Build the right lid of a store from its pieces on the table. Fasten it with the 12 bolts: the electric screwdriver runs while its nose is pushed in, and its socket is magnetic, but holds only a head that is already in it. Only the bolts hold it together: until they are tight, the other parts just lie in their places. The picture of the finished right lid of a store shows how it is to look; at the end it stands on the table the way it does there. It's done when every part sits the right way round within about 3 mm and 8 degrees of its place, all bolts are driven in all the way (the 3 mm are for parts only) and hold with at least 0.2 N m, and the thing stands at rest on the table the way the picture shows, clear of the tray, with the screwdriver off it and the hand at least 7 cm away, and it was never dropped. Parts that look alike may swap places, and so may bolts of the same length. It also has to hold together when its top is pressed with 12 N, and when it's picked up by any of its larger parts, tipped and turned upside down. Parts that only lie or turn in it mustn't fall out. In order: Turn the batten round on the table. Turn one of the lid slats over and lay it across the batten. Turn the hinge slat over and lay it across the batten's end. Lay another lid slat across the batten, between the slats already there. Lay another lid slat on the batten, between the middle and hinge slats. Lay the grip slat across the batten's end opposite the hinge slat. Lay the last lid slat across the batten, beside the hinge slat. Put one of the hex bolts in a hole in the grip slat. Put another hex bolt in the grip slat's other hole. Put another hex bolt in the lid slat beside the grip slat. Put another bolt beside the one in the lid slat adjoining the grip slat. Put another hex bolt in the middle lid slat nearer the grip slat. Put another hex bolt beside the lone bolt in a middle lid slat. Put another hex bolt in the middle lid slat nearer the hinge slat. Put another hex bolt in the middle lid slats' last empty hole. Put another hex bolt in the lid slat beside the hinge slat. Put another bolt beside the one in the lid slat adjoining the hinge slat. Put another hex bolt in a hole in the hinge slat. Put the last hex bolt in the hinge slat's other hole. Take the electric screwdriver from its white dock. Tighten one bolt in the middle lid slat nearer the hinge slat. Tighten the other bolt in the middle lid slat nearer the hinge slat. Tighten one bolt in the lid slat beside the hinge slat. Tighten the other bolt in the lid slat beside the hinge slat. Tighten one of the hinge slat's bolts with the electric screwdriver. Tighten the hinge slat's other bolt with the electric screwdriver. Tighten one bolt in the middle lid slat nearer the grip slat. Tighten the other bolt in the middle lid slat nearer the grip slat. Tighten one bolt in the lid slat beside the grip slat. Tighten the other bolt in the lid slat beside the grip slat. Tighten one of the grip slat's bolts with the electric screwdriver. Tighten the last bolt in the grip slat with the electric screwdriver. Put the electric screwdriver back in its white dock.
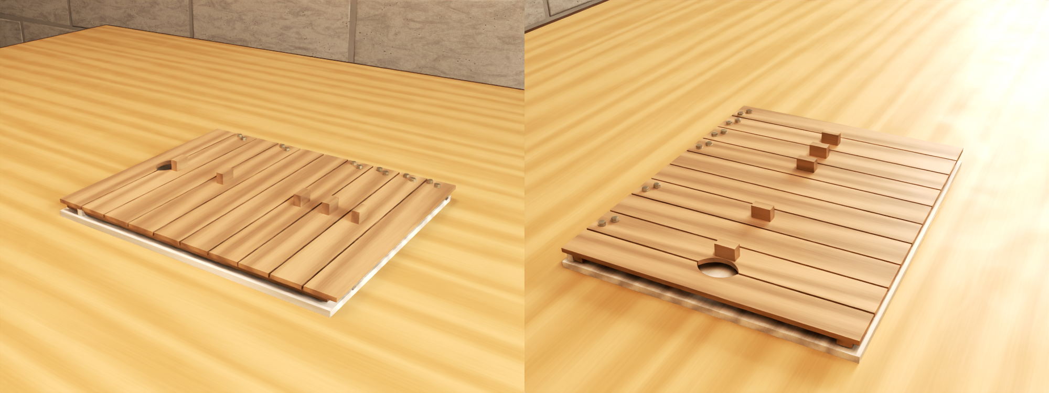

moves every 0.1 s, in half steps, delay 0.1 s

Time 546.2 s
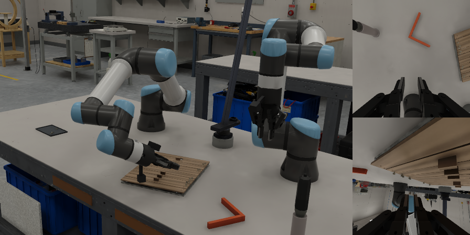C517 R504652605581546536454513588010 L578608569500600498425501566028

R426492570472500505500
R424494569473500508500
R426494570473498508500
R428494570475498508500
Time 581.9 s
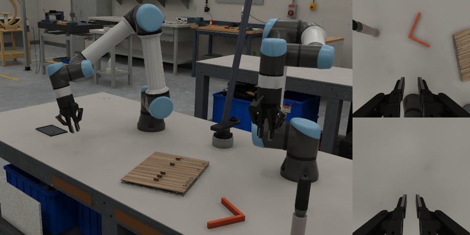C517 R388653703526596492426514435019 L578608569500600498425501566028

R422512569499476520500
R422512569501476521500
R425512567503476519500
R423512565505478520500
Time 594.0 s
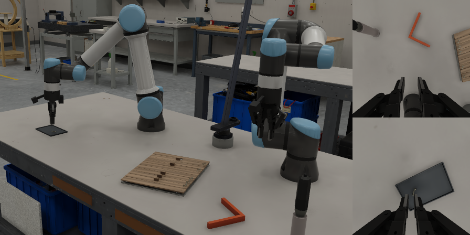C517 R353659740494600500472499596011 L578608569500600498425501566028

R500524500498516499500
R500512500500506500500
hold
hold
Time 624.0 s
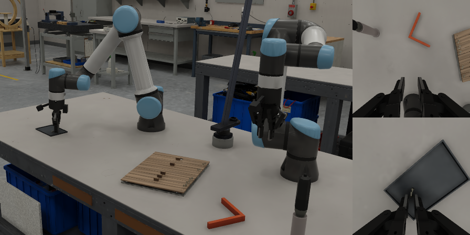C517 R357669743494600500488499599011 L578608569500600498425501566028

hold
hold
hold
hold
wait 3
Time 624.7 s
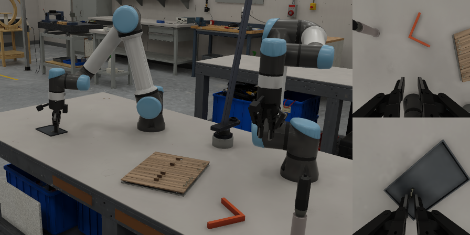C517 R357669743494600500488499599011 L578608569500600498425501566028

R500504500500502500494
R500504500500502500494
R500504500500500500495
hold
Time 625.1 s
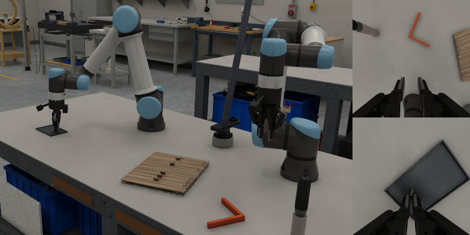C517 R357669743494600500489499599006 L578608569500600498425501566028

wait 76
R500500500
R501488498
R503474495
R514460485499498498500
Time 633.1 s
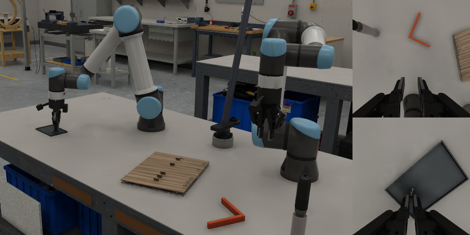C517 R357666742494600500489499599006 L578608569500600498425501566028

R530458471496494493500
R547466452494492490500
R562476437493490488500
R570482429491490485500
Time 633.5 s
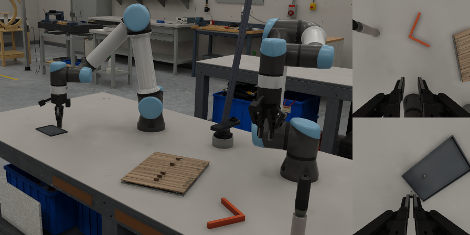C517 R367659733500600496484504599006 L578608569500600498425501566028

R572486428490488483500
R575488426490488481500
R575488426490490481500
R575490426492490482500
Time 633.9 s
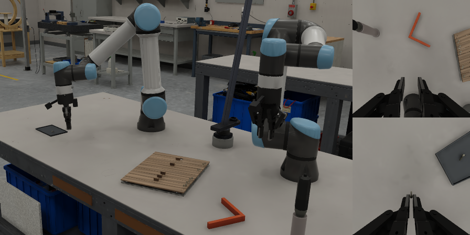C517 R380656719512599491477511597006 L578608569500600498425501566028

R575492424493488480500
R575492424495488480500
R572492428494490482500
R573492426495492480500
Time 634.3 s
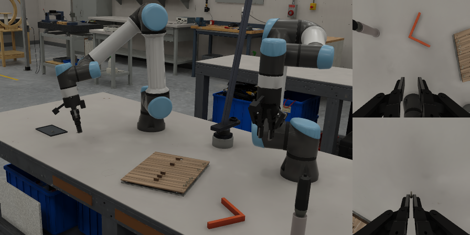C517 R398654701526596488471519594006 L578608569500600498425501566028

R575492424497490481500
R575492426497490481500
R574492428497492479500
R574494428499492479500
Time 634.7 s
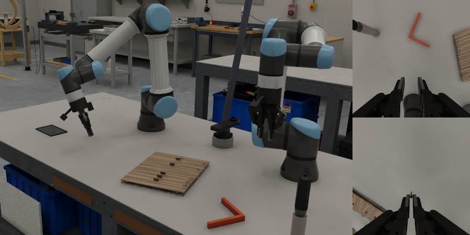C517 R413653687538592489468524592006 L578608569500600498425501566028

R573494426499492481500
R573494426501492482500
R573496426501492480500
R573498426503492480500
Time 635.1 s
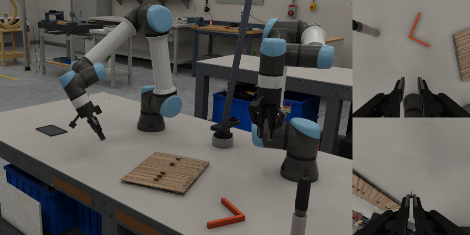C517 R429651671551586493466528590006 L578608569500600498425501566028

R570498427503492480500
R573498426503492480500
R572498428505492481500
R572500428507494481500
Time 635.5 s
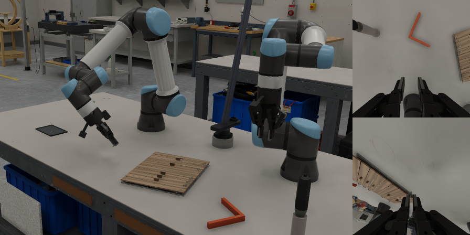C517 R444651655562578500464529588006 L578608569500600498425501566028

R575502426507494481500
R575502426508494484500
R572500428508494484500
R573500424508494484500
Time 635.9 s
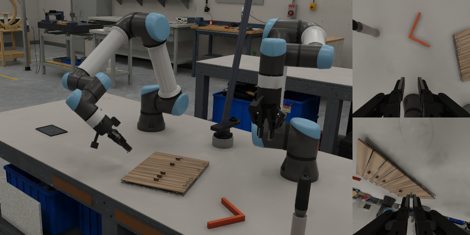C517 R460651639571570508463528588006 L578608569500600498425501566028

R571502425510494484500
R573504426512494485500
R573504426512494485500
R572504428512494485500
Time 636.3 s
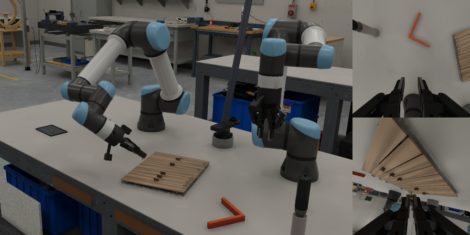C517 R478651621578560519461524589006 L578608569500600498425501566028

R572506428514494485500
R572506428514494487500
R572506428514494487500
R572506428515494489500
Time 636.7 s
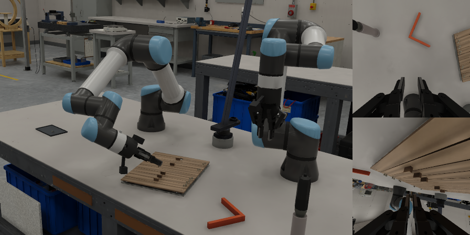C517 R494652605582550529458518589006 L578608569500600498425501566028

R570510429517494490500
R570510429517494490500
R562516437515494489500
R549524455510496492500
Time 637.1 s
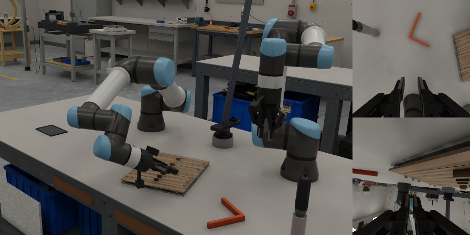C517 R508654591583541538454510588006 L578608569500600498425501566028

R530532473508498494500
R514534485
R503530495
R500518500
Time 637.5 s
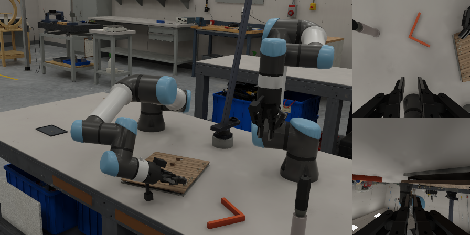C517 R513660587583538541453508588006 L578608569500600498425501566028

R498508499
hold
hold
hold
hold
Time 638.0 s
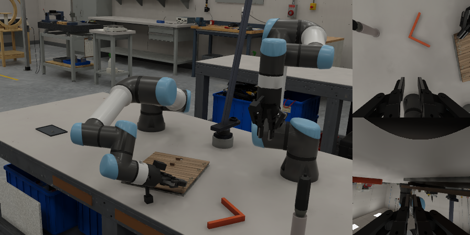C517 R512661587583538540454508588006 L578608569500600498425501566028

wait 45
R502504501
R502506499
R503504497
R503502497
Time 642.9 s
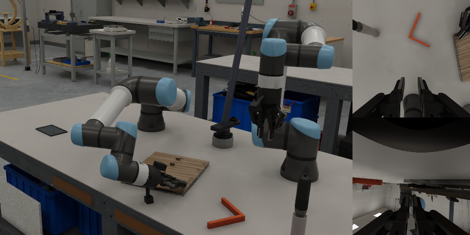C517 R513662587583538540454508588006 L578608569500600498425501566028

R502502499
hold
R501502498
hold
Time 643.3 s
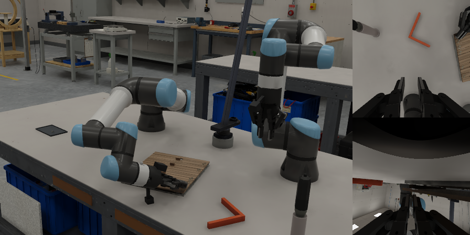C517 R513663586583538540454508588006 L578608569500600498425501566028

hold
R499500502
hold
hold
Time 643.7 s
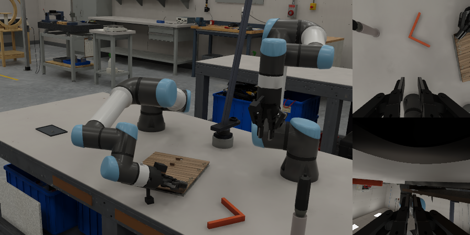C517 R513663586583538540454508588006 L578608569500600498425501566028

R501502498
hold
hold
hold
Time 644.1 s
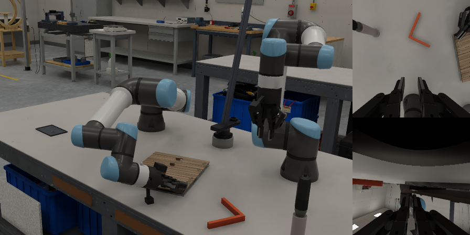C517 R513663586583538540454508588006 L578608569500600498425501566028

R501500502
R501502502
hold
hold
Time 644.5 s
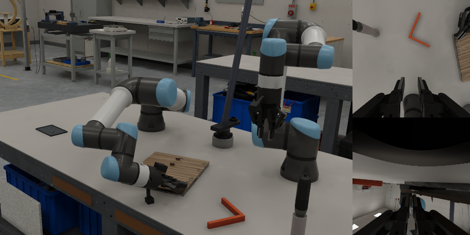C517 R513663587583538540454508588006 L578608569500600498425501566028

R498502499
R494502500
hold
R496502501
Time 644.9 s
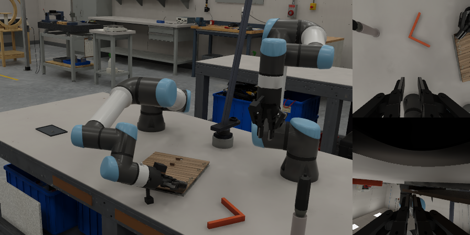C517 R513663587584537540454509588006 L578608569500600498425501566028

hold
hold
hold
hold
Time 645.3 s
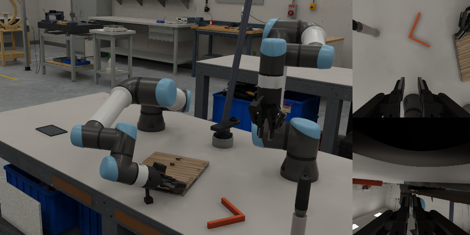C517 R512663587584537540454509588006 L578608569500600498425501566028

hold
hold
hold
hold
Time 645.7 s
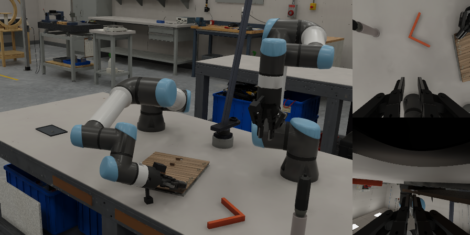C517 R512663587584537540454509588006 L578608569500600498425501566028

hold
hold
R501502498
R503502497
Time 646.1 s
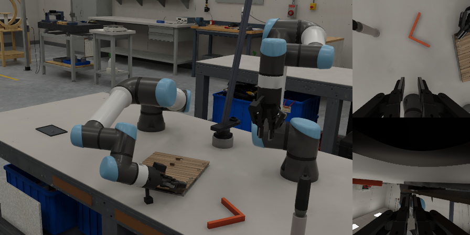C517 R512663587584537540454509588006 L578608569500600498425501566028

hold
hold
hold
R501500502
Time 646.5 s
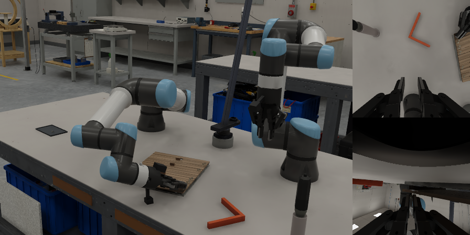C517 R513663586583537540454508588006 L578608569500600498425501566028

hold
R502502499
hold
hold
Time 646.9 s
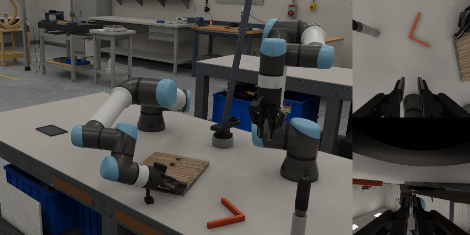C517 R513663586583538540454508588006 L578608569500600498425501566028

hold
hold
R499500502
hold
